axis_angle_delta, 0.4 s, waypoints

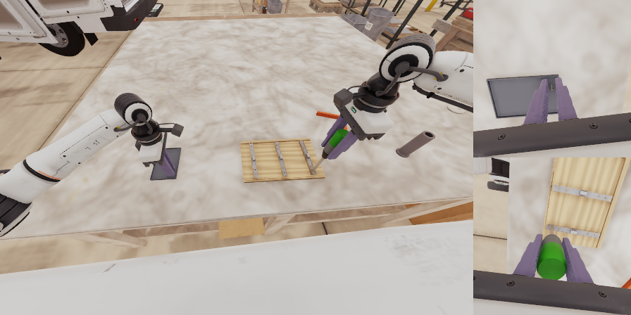R 405 -324 152, 1 2 -100, 100 -1 1, 37. L 451 201 40, -6 1 -100, -100 -6 5, 14. Base. Camera 141 -7 538, 56 -6 -82, -11 -99 0

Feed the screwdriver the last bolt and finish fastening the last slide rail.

right position: -0.1 0.0 -0.4; rotation: 0.54 0.84 -0.07 0.4; gripper: 2.7
left position: 0.0 1.1 -2.0; rotation: 0.10 0.99 -0.01 3.5
base: 0.0 0.0 0.0
